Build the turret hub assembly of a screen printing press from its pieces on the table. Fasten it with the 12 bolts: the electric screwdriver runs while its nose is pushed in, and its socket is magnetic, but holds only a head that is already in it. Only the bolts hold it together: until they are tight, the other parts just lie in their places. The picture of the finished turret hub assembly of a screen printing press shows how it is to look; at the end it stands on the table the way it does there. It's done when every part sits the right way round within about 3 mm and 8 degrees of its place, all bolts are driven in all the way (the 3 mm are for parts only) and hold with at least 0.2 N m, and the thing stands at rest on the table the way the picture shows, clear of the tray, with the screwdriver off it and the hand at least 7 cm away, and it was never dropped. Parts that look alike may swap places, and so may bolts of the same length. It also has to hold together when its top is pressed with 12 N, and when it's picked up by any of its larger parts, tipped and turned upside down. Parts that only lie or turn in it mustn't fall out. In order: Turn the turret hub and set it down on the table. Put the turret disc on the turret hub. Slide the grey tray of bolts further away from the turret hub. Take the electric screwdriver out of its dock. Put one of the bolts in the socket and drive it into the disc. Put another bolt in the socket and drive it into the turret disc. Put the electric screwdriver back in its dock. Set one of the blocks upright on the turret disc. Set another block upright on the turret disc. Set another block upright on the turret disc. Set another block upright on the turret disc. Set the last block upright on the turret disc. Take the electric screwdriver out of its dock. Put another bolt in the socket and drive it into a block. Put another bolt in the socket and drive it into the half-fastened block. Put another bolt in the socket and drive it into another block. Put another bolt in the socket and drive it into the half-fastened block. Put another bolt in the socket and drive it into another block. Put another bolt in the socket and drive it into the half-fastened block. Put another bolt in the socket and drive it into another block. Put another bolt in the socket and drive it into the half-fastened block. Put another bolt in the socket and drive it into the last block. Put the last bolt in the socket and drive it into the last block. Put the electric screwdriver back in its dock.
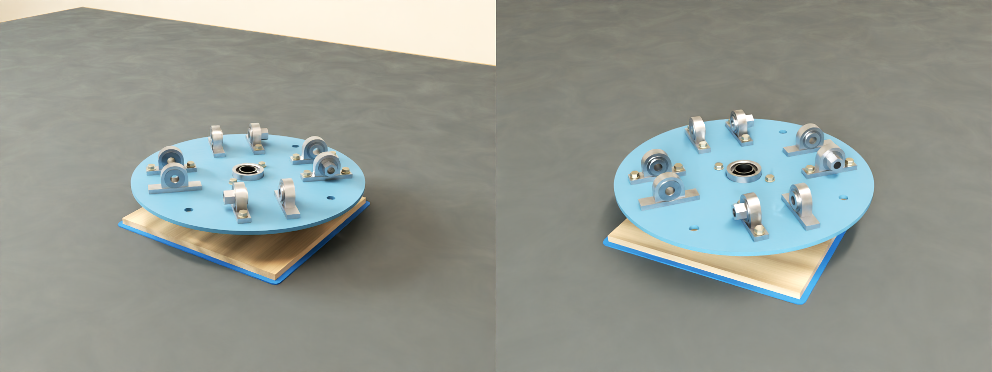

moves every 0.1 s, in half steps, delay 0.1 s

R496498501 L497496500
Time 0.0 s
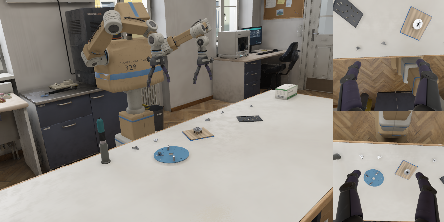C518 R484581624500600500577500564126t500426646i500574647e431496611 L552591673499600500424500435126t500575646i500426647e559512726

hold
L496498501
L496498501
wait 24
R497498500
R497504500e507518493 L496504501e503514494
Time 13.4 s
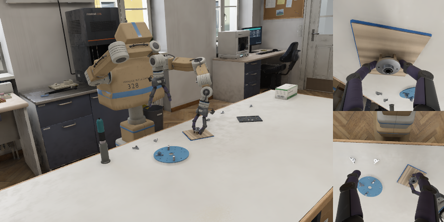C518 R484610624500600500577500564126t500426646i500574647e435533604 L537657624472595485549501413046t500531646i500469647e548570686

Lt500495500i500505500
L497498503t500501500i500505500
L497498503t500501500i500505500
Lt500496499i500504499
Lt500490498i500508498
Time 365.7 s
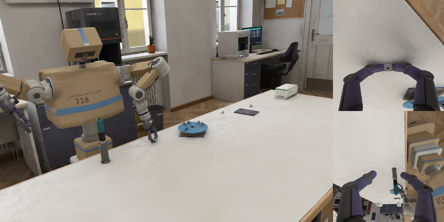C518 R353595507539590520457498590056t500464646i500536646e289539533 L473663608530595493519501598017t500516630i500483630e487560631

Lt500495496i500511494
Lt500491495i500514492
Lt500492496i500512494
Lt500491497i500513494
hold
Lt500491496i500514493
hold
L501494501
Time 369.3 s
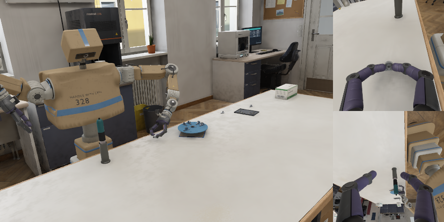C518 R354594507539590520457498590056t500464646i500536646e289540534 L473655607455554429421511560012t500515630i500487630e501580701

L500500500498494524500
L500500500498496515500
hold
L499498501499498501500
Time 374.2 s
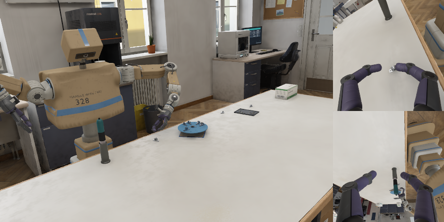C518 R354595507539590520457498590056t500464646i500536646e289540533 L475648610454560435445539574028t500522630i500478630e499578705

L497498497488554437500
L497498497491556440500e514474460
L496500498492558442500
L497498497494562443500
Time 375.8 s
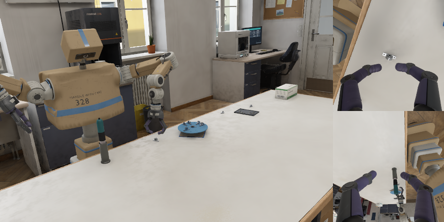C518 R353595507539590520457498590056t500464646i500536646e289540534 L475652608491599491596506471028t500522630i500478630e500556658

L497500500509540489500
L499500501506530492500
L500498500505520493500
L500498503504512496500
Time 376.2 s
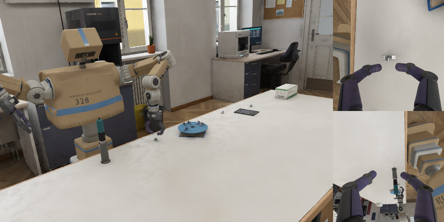C518 R353595507539590520457498590056t500464646i500536646e289539534 L475652608498600498584501446028t500522630i500478630e496553649

hold
hold
hold
hold
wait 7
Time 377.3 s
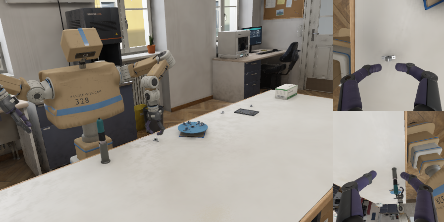C518 R353595507539590520457498590056t500464646i500536646e289539534 L475652608499600500583501444028t500522630i500478630e495553647

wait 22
L500506503
L500520506497498500500
L501528507
L503528506499498501500
L500524503
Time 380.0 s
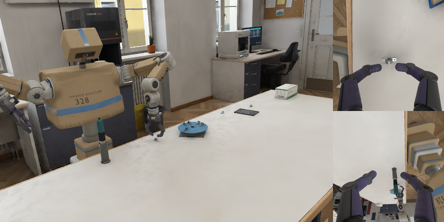C518 R353595507539590520457498590056t500464646i500536646e289539534 L475657608499600499583500444028t500522630i500478630e496557647

L500518503
L500512503
L501510504
L501506504
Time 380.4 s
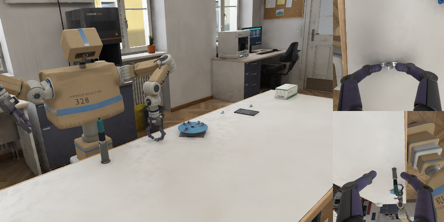C518 R353595507539590520457498590056t500464646i500536646e289539534 L475661608499600499583501445028t500522630i500478630e496559647

L500502503
hold
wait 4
Lt500493500i500505500
hold
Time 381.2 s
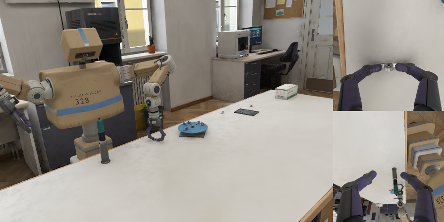C518 R353595507539590520457498590056t500464646i500536646e289539534 L475662609499600499583501445028t500522630i500478630e496560646

hold
Lt500502500i500505500
Li500500501
Lt500499499i500505498
Lt500494497i500510495
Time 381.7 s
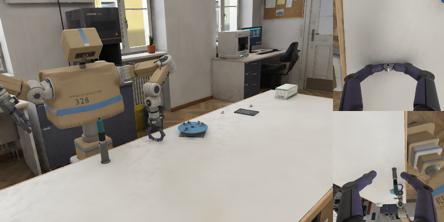C518 R353595507539590520457498590056t500464646i500536646e289539534 L475662609499600499583501445018t500518630i500483631e496560646

Lt500490495i500515491
hold
Lt500490495i500514492
hold
hold
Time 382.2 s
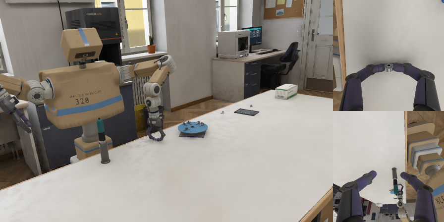C518 R353595507539590520457498590056t500464646i500536646e289539534 L475662609499600499583501445014t500516629i500485630e496560646

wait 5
L500490503
L499474501
L499456501
L500440503e494458514
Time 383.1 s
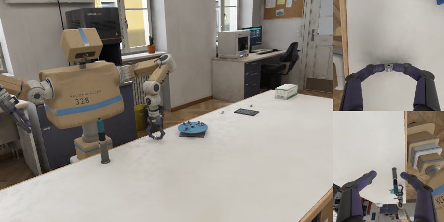C518 R353595507539590520457498590056t500464646i500536646e289539534 L475659608499600499583500445014t500516629i500485630e496558647

L501432504
L501432504i500515493
L501438501
L500448500
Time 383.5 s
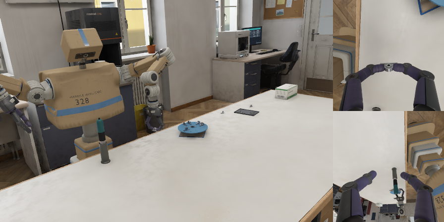C518 R353595507539590520457498590056t500464646i500536646e289539534 L475645609499600499583500445014t500516629i500486630e495549651

L500462500
L500472503
L500484503
L500492503
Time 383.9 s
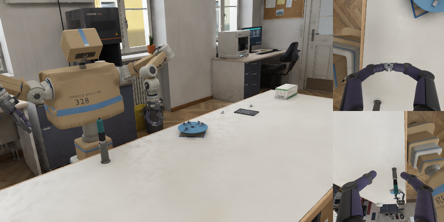C518 R353595507539590520457498590056t500464646i500536646e289539534 L475637608499600499583500445014t500516630i500486630e494544654

hold
hold
hold
Lt500490494
hold
hold
hold
hold
hold
hold
hold
hold
hold
hold
hold
hold
hold
hold
hold
hold
hold
hold
hold
hold
hold
hold
hold
hold
hold
hold
hold
hold
hold
hold
hold
hold
hold
hold
hold
hold
Li500514492
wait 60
Li500514493
hold
hold
hold
hold
hold
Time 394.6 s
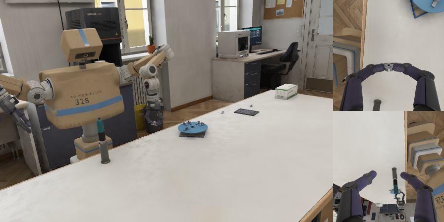C518 R353595507539590520457498590056t500464646i500536646e289539534 L475637608499600499583501445014t500516630i500486630e494544654

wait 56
L510498505500488500500
L525500507500470500500
L542502510500450500500e508506517
L553504511500436500500
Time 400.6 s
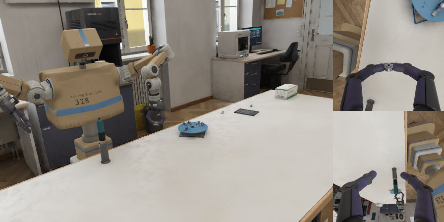C518 R353595507539590520457498590056t500464646i500536646e289539534 L479638609499600499591501458014t500516630i500486630e495544655

L560502512500426500500
L566502515499422499500
L570502517499420499500t500489493
L570502517501420499500
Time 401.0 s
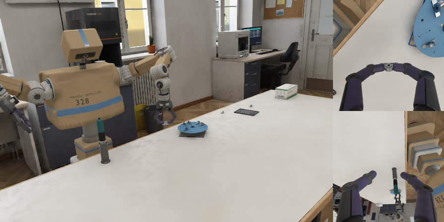C518 R353595507539590520457498590056t500464646i500536646e289540534 L492639612499600499599501514014t500516630i500486630e498547661

L567502517501422499500e507512510
L567502514499422499500
L567502514499420499500
L566504515501422499500
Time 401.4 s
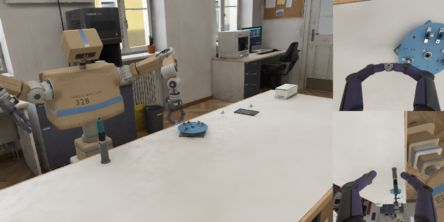C518 R353595507539590520457498590056t500464646i500536646e289540534 L507640615500600499574501567014t500516630i500486630e500551665

L566504512501422499500
L566502512500422497500e502512487
L567502514500420497500
L567502514500422497500
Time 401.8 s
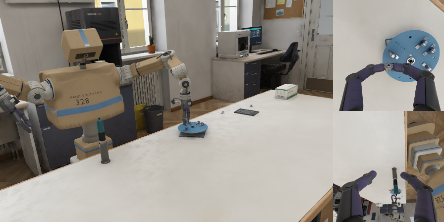C518 R354594507539590520457498590056t500464646i500536646e289540534 L521641618500600500523500597014t500516629i500486630e501554664

L567504514500424497500
L565504514500428497500
L555510512500436497500
L545516510500446497500
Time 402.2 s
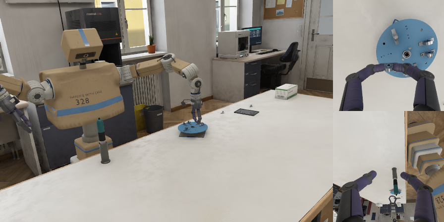C518 R354595507539590520457498590056t500464646i500536646e289540534 L536642620501600500468500595014t500516629i500486630e501559659

L530524505499464499500
L514530503499484499500
L503528503500496497500
L497520503
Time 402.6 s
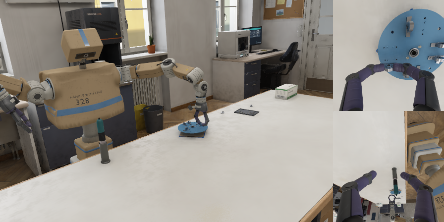C518 R354595507539590520457498590056t500464646i500536646e289540534 L541648621501600501447500585014t500516629i500486630e500565653

L497512503
hold
L497498503
hold
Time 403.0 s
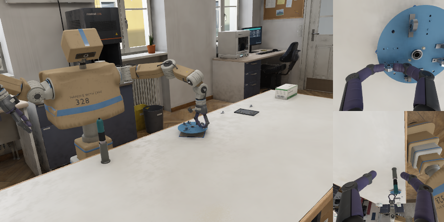C518 R354595507539590520457498590056t500464646i500536646e289540534 L541651621502600501447500585014t500516629i500486630e500567653

hold
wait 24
L497500506499500501500t500490494
L494502508500500503500
L493504510
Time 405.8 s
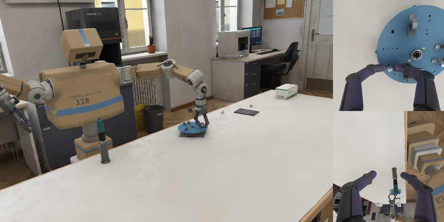C518 R354595507539590520457498590056t500464646i500536646e289540534 L541651621501600500447500585014t500516629i500486630e500567653

L491506508500500503500
hold
hold
L497498503
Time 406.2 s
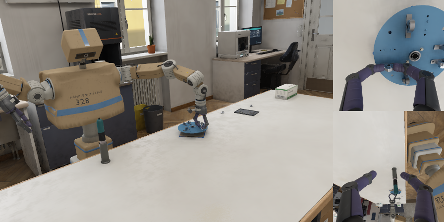C518 R354595507539590520457498590056t500464646i500536646e289540534 L540652622499600500447499585014t500516630i500486630e501568654

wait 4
L497498503501498501500
L497500503503498500500
L499500501
L499500501
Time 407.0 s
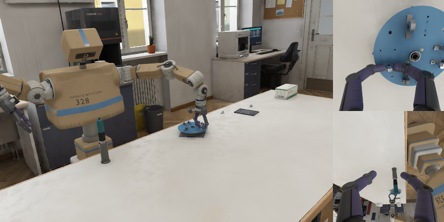C518 R354595507539590520457498590056t500464646i500536646e289540534 L540653622499600501447498585014t500516630i500486630e500568653

hold
hold
L496500504
hold
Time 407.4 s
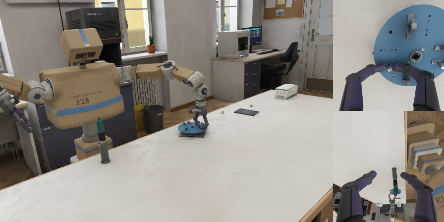C518 R354595507539590520457498590056t500464646i500536646e289540534 L541653622499600502447498585014t500516630i500486630e500569652

hold
L496500501
hold
hold
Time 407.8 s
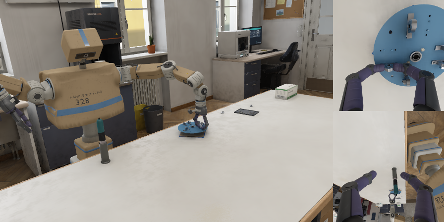C518 R354595507539590520457498590056t500464646i500536646e289540534 L540653622499600502446498584014t500516630i500486630e500569652

L497500503
hold
hold
hold
hold
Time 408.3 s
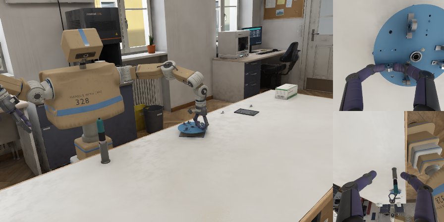C518 R353595507539590520457498590056t500464646i500536646e289540534 L540653622499600502447498584014t500516630i500486630e500569652

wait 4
Lt500493496i500509496
Lt500498499i500503499
L497498503t500502500i500499500
Lt500504500i500496500
Lt500506500i500493501
Lt500505500i500493500
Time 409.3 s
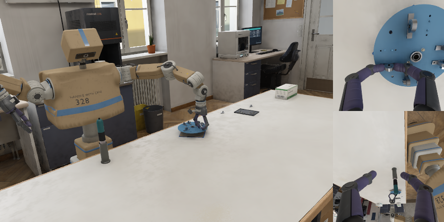C518 R354595507539590520457498590056t500464646i500536646e289540534 L540653622499600502447498585018t500519630i500484630e500569652

Lt500502500i500493500
Li500495500
Lt500499500i500499500
Li500501500
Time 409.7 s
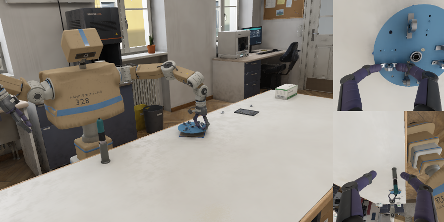C518 R354595507539590520457498590056t500464646i500536646e289540534 L540653622499600502447498585029t500523630i500477630e500569652

hold
hold
Li500502500
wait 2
Li500502500
L496488504
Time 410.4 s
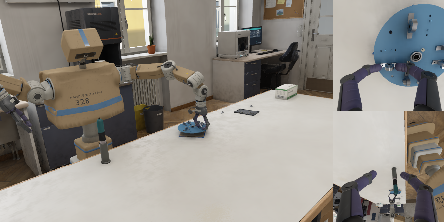C518 R354595507539590520457498590056t500464646i500536646e289540534 L541653622499600502447498585028t500522630i500477630e500569652

L496474504
L497460503
L496452501
L497450503i500499500e493470493
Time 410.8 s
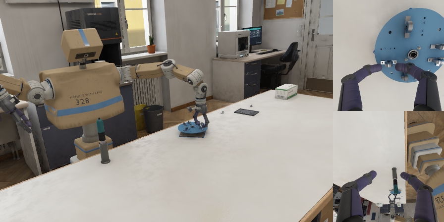C518 R354594507539590520457498590056t500464646i500536646e289540534 L540649622499600502447498585027t500522630i500479631e500566653

L497454503
L497462506
L496474504
L496486504
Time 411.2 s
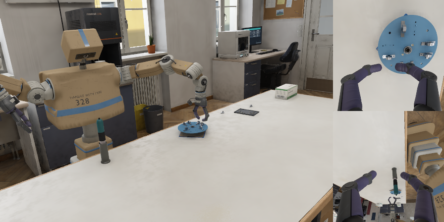C518 R353595507539590520457498590056t500464646i500536646e289540534 L541639622499600502447498585027t500522630i500478631e499560652

hold
hold
hold
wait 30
B500501500
